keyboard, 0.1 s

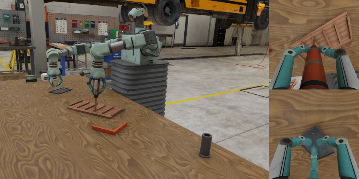R -582 458 1656, 0 100 0, 1 0 100, 14, tips 0 -15 132, 13 7 132, -13 7 132. L -205 371 1259, -6 100 7, -90 -9 44, 26, tips 0 21 145, 18 -10 145, -18 -10 145. Base. Camera 502, 1 27 96, 100 -4 0

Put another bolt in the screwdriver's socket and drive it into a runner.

L> d2 f1 s4 i2 j1 x15
